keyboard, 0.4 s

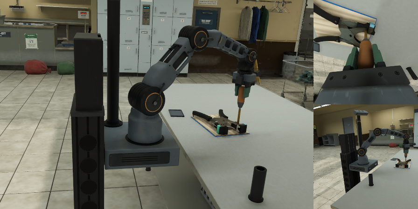R 433 369 1460, 1 100 0, 70 0 -71, 34. Base. Camera 567, 1 29 96, 100 -5 0

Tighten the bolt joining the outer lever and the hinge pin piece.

> x10
